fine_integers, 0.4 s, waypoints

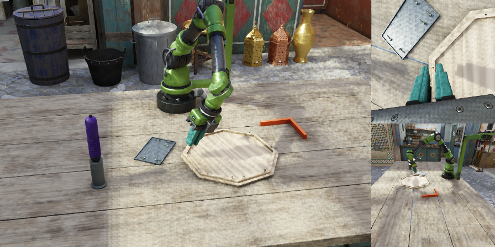R 411 -5 837, -19 -34 -92, -43 87 -23, 13. Camera 1481 -205 1527, -86 14 -50, 16 99 1
41090,-519,83707,5940,-27808,4343,1308

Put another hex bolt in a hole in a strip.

36081,-4629,82662,10302,-23825,5069,1305
